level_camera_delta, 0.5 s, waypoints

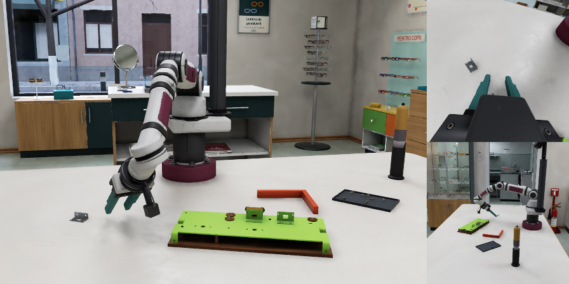R -215 353 955, -40 67 62, 84 -1 54, 34. Camera 385, 0 20 98, 100 -1 0

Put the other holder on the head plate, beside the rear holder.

R482483497497496455500
